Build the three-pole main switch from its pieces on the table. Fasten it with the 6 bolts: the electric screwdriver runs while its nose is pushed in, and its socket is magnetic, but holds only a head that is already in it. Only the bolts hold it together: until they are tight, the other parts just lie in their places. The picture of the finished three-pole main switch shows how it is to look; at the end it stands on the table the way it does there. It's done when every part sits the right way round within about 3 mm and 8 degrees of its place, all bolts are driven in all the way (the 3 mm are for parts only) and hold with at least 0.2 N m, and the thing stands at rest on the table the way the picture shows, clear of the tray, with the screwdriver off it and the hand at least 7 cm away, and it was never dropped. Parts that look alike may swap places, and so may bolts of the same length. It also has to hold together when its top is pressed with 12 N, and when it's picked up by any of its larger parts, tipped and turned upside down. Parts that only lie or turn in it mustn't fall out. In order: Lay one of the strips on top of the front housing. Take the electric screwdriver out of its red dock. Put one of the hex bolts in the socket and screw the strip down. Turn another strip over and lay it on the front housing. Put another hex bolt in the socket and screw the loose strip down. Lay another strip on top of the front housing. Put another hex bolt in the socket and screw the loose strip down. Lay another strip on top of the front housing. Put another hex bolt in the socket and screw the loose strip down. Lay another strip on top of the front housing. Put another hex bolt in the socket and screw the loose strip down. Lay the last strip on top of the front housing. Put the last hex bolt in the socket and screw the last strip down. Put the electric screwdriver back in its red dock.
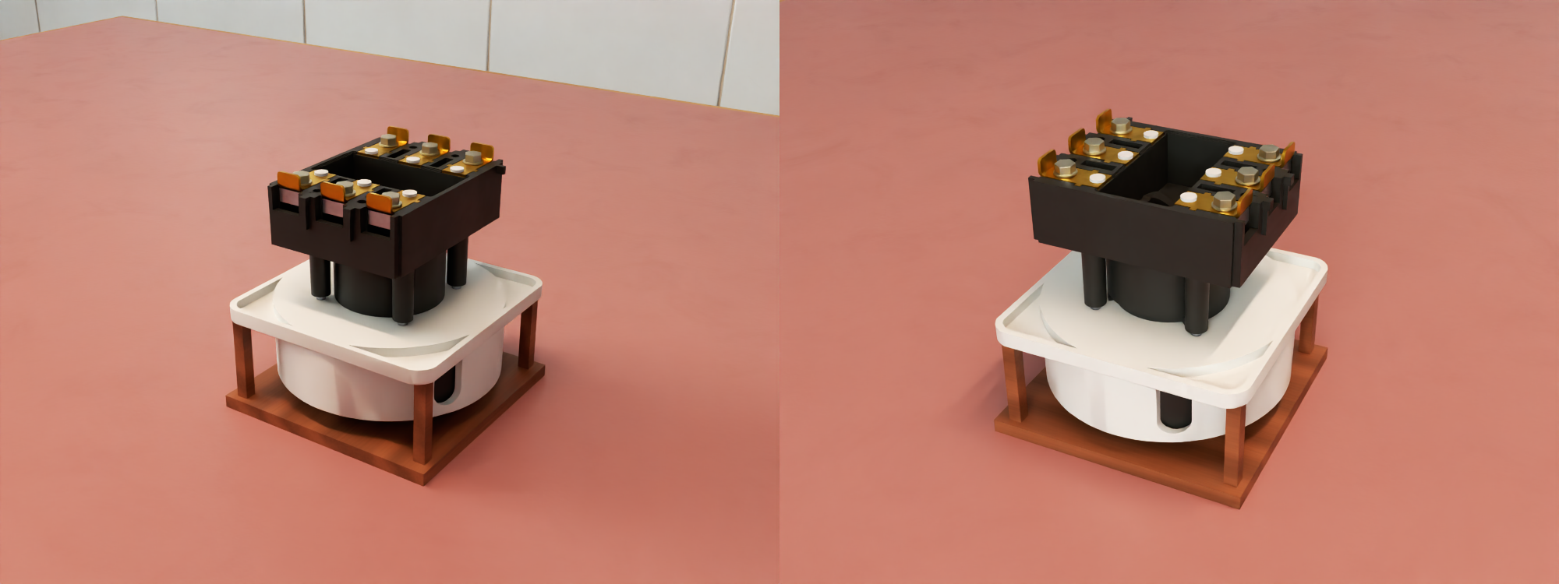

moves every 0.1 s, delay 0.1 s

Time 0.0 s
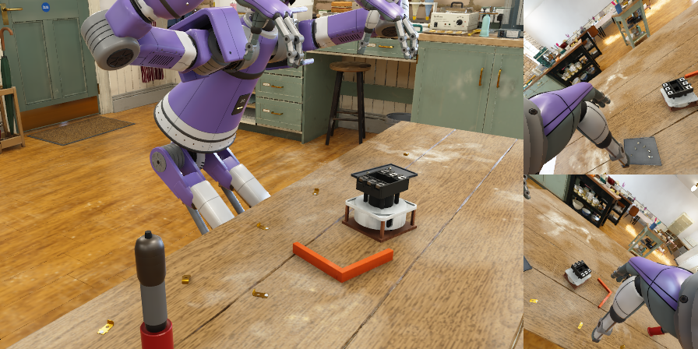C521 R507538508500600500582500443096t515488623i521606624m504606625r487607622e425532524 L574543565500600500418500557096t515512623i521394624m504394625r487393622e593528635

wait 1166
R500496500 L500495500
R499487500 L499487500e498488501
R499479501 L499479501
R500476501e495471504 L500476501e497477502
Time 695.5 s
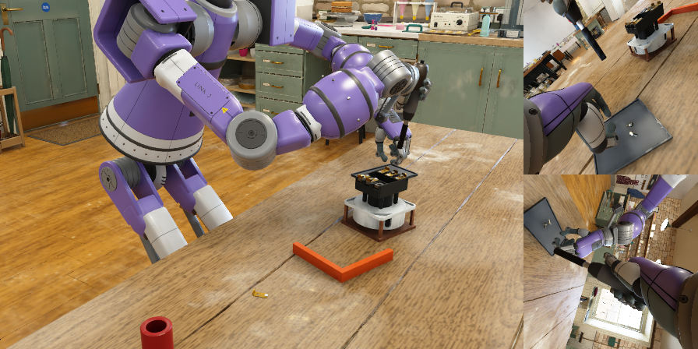C521 R598565541589539524478492597000t564597579i521534579m506530568r489529566e498573486 L585615570500600498451502587006t518468607i518438608m506456574r490460566e547548659

L511499490500519499500
L507499492500520499500
L504500495500520500500
L501500498500520500500
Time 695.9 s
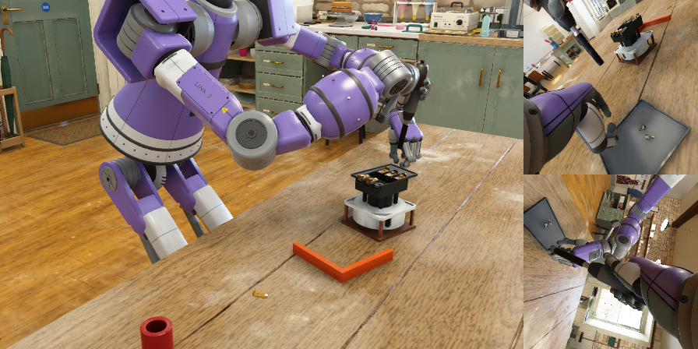C521 R598565541589539524478492597000t564597579i521534579m506530568r489529566e498573486 L590614565500600498477502597006t518468607i518438608m506456574r490460566e551555654

L497500500500519500500
L494500502500519500500
L491500504500519500500
L489501507500519500500
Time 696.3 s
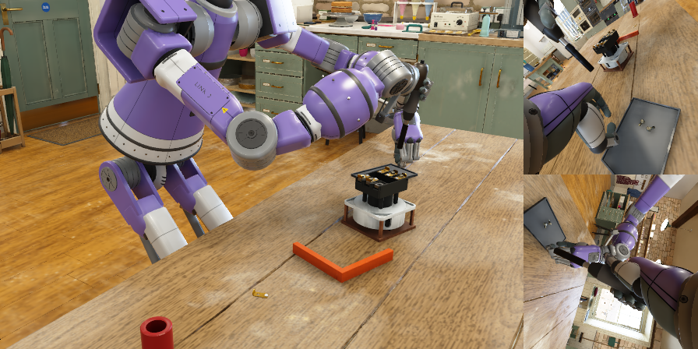C521 R598565541589539524478492597000t564597579i521534579m506530568r489529566e498573486 L589614565500600498506502600006t518468607i518438608m506456574r490460566e552558650

L486501509500519500500
L484501510500519500500
L483501511500518500500
L485501510500515500500
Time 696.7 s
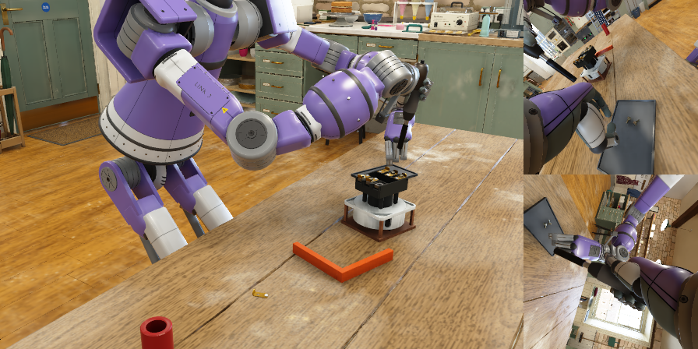C521 R598565541589539524478492597000t564597579i521534579m506530568r489529566e498573486 L584615568500600498534502594006t518468607i518438608m506456574r490460566e552558650

L489502508501510500500
L493502505501506500500
hold
hold
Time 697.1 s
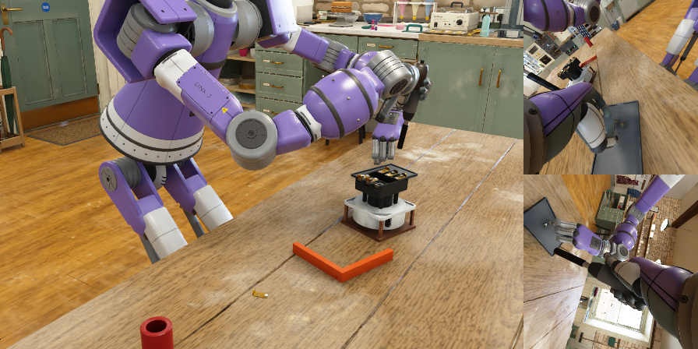C521 R598565541589539524478492597000t564597579i521534579m506530568r489529566e498573486 L579615571500600498548502587006t518468607i518438608m506456574r490460566e552557651

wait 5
L499501500t500502500i500498500
L497506501499501501500
L495511502499503501500
L494515502500503500500
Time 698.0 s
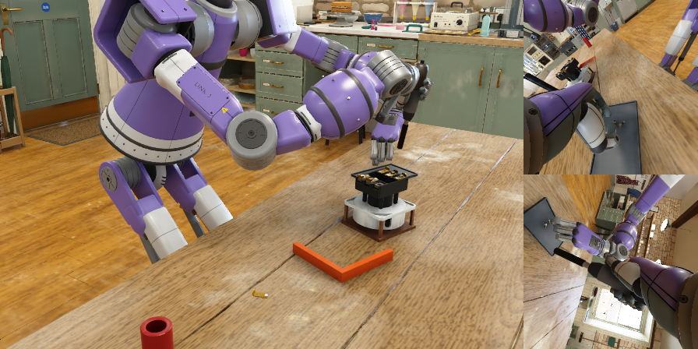C521 R598565541589539524478492597000t564597579i521534579m506530568r489529566e498573486 L578616572499600498549502587008t518469607i518437608m506456574r490460566e552558651

L495515502500502500500
L497512502500501500500
L499509501500501500500
L500506500
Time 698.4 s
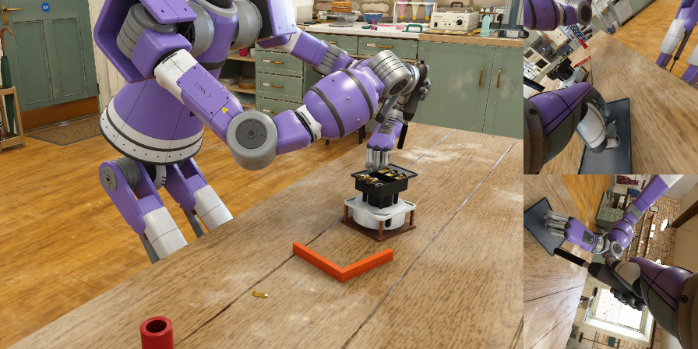C521 R598565541589539524478492597000t564597579i521534579m506530568r489529566e498573486 L576622572499600498552503585009t518470607i518436608m506456574r490460566e551560651

L500504500
hold
L500501500
L500501500
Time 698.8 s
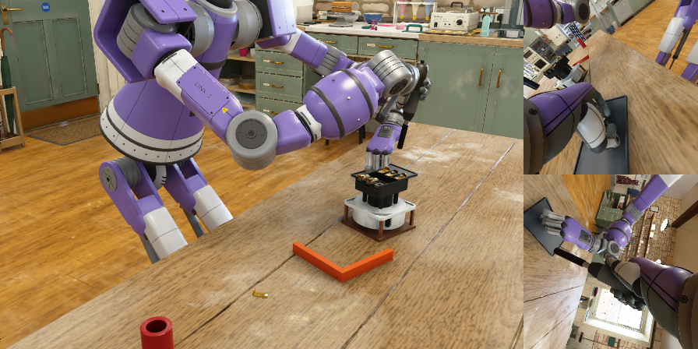C521 R598565541589539524478492597000t564597579i521534579m506530568r489529566e498573486 L576624572499600498553503585009t518470606i518436608m506456574r490460566e550561650

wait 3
Lt500501500
Li499499500
L500502500
hold
L500502500
hold
Lt500498499i500502499m500500499r500500499
Lt500495499i501505499m500500497r500500497
hold
Lt500496499i500504499m500500497r500500497
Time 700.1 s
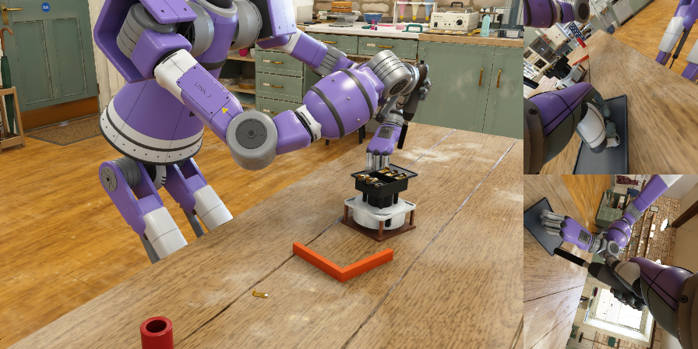C521 R598565541589539524478492597000t564597579i521534579m506530568r489529566e498573486 L576625572499600498552503585004t518467605i518439606m507456572r490460564e550562650

Lt500497499i500503499m500500497r500500497
Lt500497500m500500497r500500497
Li500502500m500500497r500500497
L500498500t500498500i500502500m500500497r500499497
